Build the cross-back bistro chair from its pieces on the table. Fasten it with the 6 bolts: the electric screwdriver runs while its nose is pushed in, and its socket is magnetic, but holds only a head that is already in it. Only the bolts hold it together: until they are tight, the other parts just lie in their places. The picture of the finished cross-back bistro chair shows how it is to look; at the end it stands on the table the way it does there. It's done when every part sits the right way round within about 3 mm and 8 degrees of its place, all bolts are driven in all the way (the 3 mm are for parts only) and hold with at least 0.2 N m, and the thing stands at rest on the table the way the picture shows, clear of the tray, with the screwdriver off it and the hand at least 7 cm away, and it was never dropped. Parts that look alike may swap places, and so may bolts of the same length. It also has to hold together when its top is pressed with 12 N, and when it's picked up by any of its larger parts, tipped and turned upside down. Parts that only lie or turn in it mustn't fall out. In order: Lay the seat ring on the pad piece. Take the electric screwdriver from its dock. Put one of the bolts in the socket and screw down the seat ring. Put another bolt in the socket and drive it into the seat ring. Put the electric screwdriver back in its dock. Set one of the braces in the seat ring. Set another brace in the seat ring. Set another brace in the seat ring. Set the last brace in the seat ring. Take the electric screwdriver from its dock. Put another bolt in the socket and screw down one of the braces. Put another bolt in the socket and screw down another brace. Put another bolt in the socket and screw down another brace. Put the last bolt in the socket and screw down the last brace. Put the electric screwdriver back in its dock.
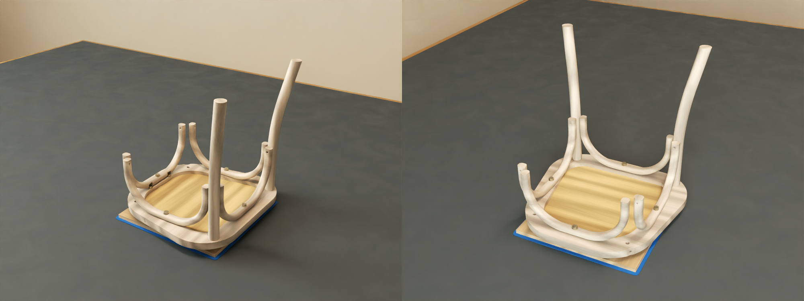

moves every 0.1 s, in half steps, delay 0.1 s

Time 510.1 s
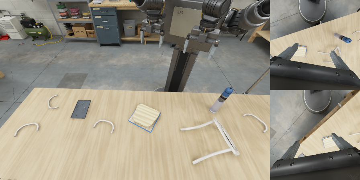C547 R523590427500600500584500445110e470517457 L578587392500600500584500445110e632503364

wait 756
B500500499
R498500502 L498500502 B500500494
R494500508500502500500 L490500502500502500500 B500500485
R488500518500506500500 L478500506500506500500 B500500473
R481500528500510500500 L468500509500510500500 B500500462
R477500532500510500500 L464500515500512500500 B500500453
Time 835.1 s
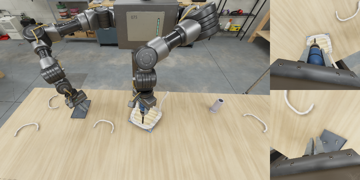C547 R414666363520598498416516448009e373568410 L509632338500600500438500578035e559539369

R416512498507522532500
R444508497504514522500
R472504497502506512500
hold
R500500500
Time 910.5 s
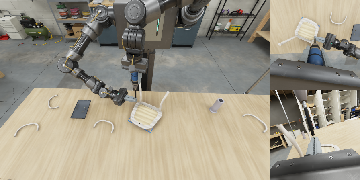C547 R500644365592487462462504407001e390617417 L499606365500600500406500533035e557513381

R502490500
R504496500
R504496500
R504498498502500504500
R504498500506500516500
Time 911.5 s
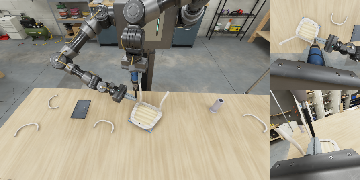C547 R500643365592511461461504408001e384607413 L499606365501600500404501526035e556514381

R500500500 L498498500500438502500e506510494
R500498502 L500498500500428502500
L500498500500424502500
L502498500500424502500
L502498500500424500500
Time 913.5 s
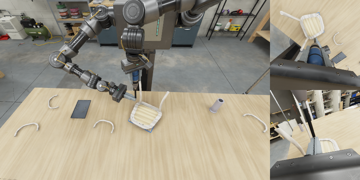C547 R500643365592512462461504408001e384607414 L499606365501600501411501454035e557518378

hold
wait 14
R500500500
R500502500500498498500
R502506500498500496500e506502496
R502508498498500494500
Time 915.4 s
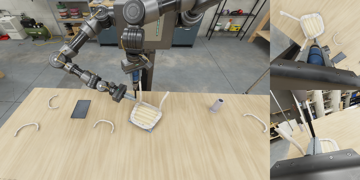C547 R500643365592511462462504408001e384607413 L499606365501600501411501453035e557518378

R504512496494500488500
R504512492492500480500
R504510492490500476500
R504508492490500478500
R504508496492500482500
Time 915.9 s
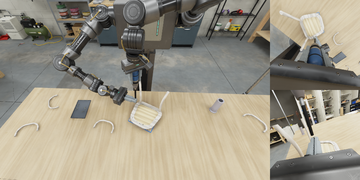C547 R501645363592496462462504407001e389615415 L499606365500600501411501453035e558518378

R504506498494502486500
R502502500496502492500
hold
hold
hold
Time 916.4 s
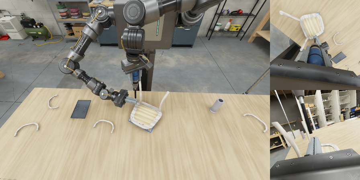C547 R501646363591487462462504408001e392619416 L499606365500600501411501453035e558518378

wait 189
R500498502
R496492506496500500500
R494488510494500502500
R496486512494500502500
R498486510
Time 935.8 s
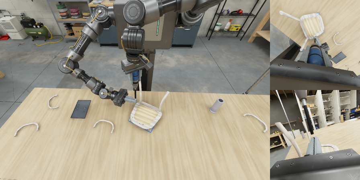C547 R500644364592487462462501408001e390618416 L499606365500600501411501453035e557518378

R500486504
R500488500
R504492498
R504496498
R504496496
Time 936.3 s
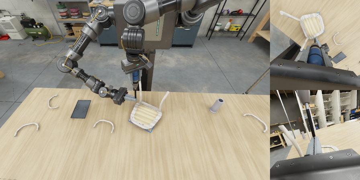C547 R501643365592487462462501408001e389617416 L499606365501600501412501453035e557518378

hold
R502498498
hold
R502498500
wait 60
R502498500500500502500
R502500500504500508500
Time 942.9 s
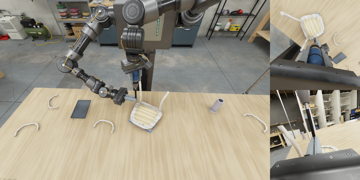C547 R501643364592487462462500408001e389617416 L499606364501600500411501453035e557518378

R500500502506500516500
R498500502508500520500
R498500502510500522500
R498498502510500522500
R498498504508500520500
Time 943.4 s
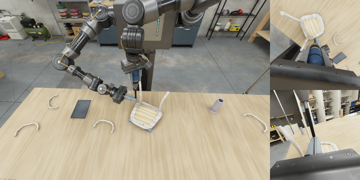C547 R500643365592505462462500408001e385609414 L499606365501600500411501454035e557518378

R498498504506500512500
R498498502
hold
hold
hold
hold
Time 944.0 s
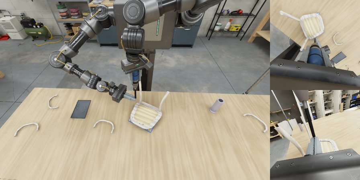C547 R500643365592511462462501408001e384606413 L499606365500600501411501453035e557518378

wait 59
L500500500500502502500
L500500500500512502500
L500500500500524502500
L500500500498532500500
L500500500498538500500e496488508
L500500500500540500500
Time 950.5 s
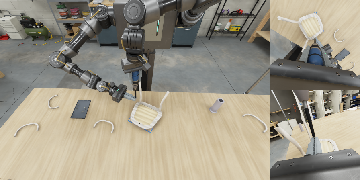C547 R500643365592511462462501408001e384606413 L499606365500600501404500472035e557517378

L500500500500542502500
L500500500500540502500
L498500500498542502500
L498500500498540500500
L498498500498540500500
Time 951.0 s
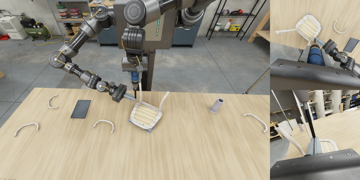C547 R500643365592511462461501408001e384606413 L499606364500600501400500503035e557515379

L498498500500540502500
L500498500500542502500
L500498500500540502500e498488510
L500498500500540502500
L500496500498540502500
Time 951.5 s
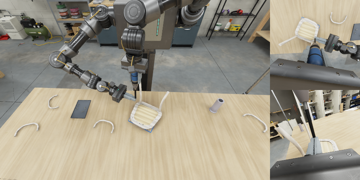C547 R500643365592510462461501408001e384607413 L499606364500600501408500540035e556513382

L500496500498542502500
L500498500500538502500
L500498500500532500500
L500498500498518500500
hold
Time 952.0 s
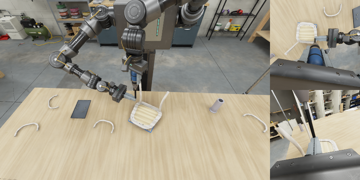C547 R500642365592510462461501408001e384607413 L499606364500600501423499564035e555511383

hold
hold
hold
hold
hold
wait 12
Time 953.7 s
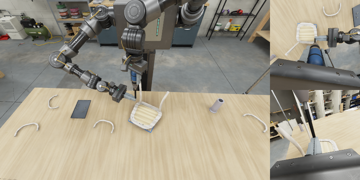C547 R500643365592510462462501408000e384607413 L499606365500600501423499564035e555511383

hold
hold
hold
hold
hold
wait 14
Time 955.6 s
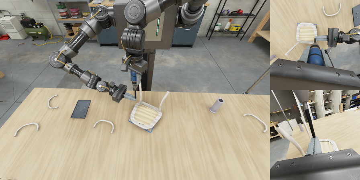C547 R500643365592510462462501408000e384607413 L499606365500600501423499564035e555511383

hold
hold
hold
hold
hold
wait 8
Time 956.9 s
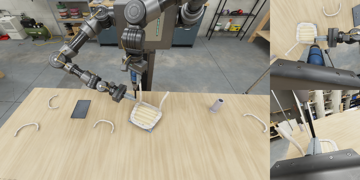C547 R500643365592510462462501408000e384607413 L499606365500600501423499564035e555511383

hold
hold
hold
hold
hold
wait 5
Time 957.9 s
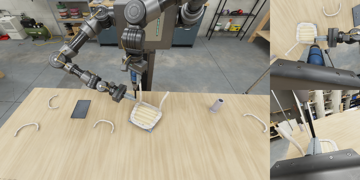C547 R500643365592510462462501408000e384607413 L499606365500600501423499564035e555511383

hold
hold
hold
hold
hold
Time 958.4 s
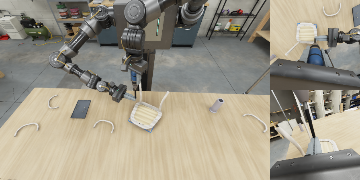C547 R500643365592510462462501408001e384607413 L499606365500600501423499564035e555511383

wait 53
R500500500500500500515
R500500500500500500510
hold
hold
hold
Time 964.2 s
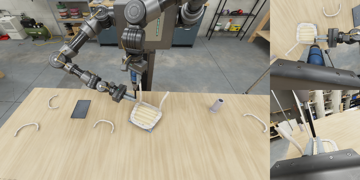C547 R500643365592510462462501408011e384607413 L499606364500600500423500564035e555511383

hold
R500500502
R494500504
R488500504
R476502504506500504500
R468508499516502506500 L500502498
R462516489530504513500 L502514486500496500500
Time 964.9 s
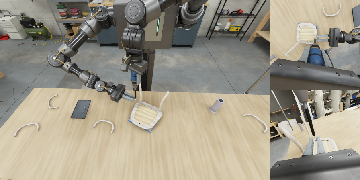C547 R496643365591514462461504408011e381604415 L499606364500600500423500564035e555511383

R464524475544508519513e484450482 L505530470500490500500
R465530461556514525500 L507548450500482500500
R465536451563518529500 L509564436500478500500
R461538449567522531500 L509574428500474500500
R461536449565526531500 L509574430498476500500
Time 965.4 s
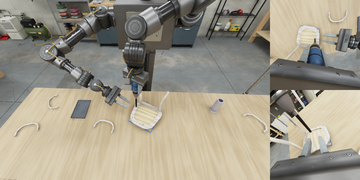C547 R487651356581548466447535423024e380591407 L500619352500600501415499552035e553523377

R461532449561532533500 L505568444498480500500
R461528451559536535500e549436429 L501558460498486500500
R463526455555540537500 L500542478
R463528459549540537500 L500522492498496500500e500528488
R465530457545544539500 L500508500
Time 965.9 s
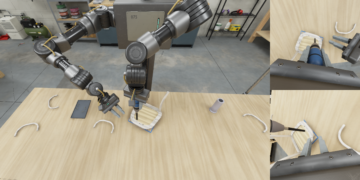C547 R477659345553581477418544463024e391578392 L501632343500600500410500543035e550534373

R461530453545546541500 L500500502
R459530453543550543500
R457528455537550543500
R463524459529548541500
R469520465523542538500
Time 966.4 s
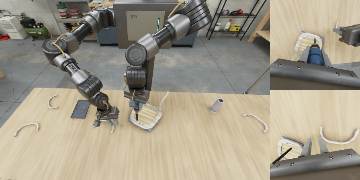C547 R467665333516598493402517512024e415572377 L501632343500600500409500542035e551535372

R478514476515532530500
R486510484510520520500
R492506494504510510500
hold
R500502502
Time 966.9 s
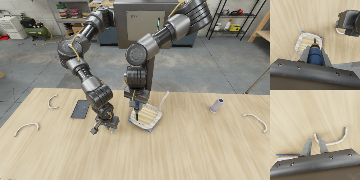C547 R463667329500600500404500529024e428572373 L501632343500600500409500542035e551535372

hold
hold
hold
R500500500
hold
hold
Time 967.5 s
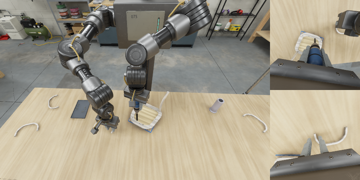C547 R463668329500600500404500529024e429572373 L501632343500600500409500542035e551535372

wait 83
L500498500
L500500500
L500502500
L500504502
L500504502
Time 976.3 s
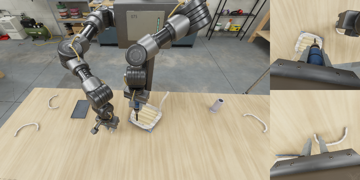C547 R463668329500600500404501529024e429572373 L501633343500600500409500542035e550536372

L500504502
hold
L500500500
hold
L500502500
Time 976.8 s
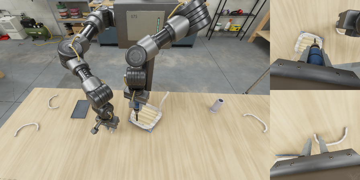C547 R463668329500600500404501529024e429572373 L501633343500600500409500542035e550536372

hold
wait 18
L502500502
hold
L500500502
L500500502
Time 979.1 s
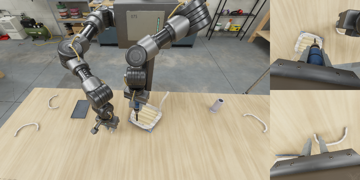C547 R463668329500600500404501529024e429572373 L501633343500600499409500542035e551536372

hold
hold
L500496502
hold
L500498500
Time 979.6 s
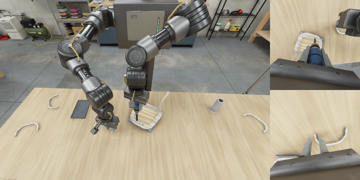C547 R463668329500600500404501529024e429572373 L501634344500600500409500542035e550536372

hold
hold
hold
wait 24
L502500500
L502502500
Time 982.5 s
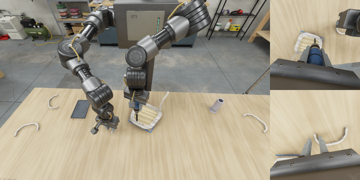C547 R463668329500600500404501529024e429572373 L501634344500600500409500542035e550537372

L500506500
L500508500
L500508502500500500500
L500506502
L500504502
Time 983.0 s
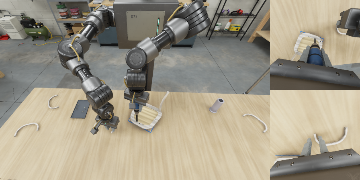C547 R463668329500600500404501529024e429572373 L501636344500600500409500542035e550538372

L498508502
L498510500
L498512502
L498512502e506520494
L500512502
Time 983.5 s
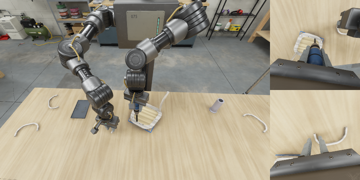C547 R463668330500600499404501529024e429572373 L501637344500600500409500542035e550539372

hold
hold
hold
hold
hold
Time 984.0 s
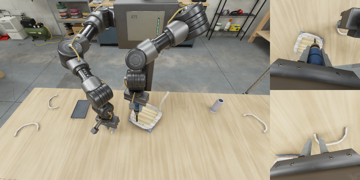C547 R463667330500600499404501529024e429573373 L501637344500600499409500542035e550540371

L500510502
hold
L500510500
hold
L500510500
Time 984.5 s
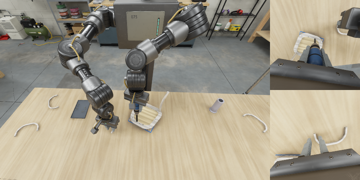C547 R463667330500600499404501529024e429573373 L501637344500600500409500542035e551541371

hold
hold
L500510500
hold
L500512500
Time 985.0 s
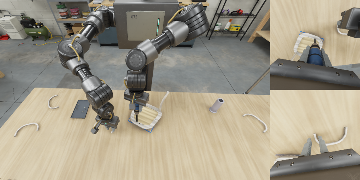C547 R463667330500600499404501529024e429573373 L501637343500600500409500542035e551541371

hold
hold
L500512500
hold
hold
